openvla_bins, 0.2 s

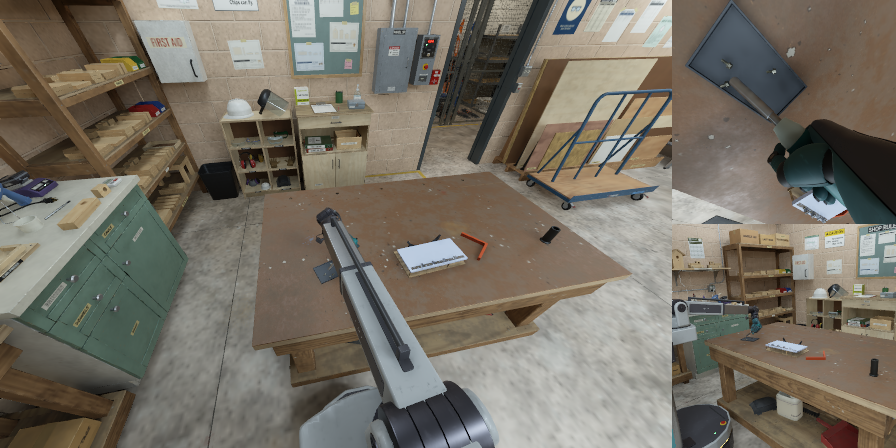R 88 158 989, 62 73 -29, 13 28 95, 0, tips 36 65 102, 19 31 74, 5 28 74, -9 26 68, -20 28 68. Base. Camera 872, 0 -74 -67

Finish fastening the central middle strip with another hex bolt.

130 136 138 121 124 141 0 128 128 128 128 128 128 128 128 128 128 128 128 128 128 128 128 128 128
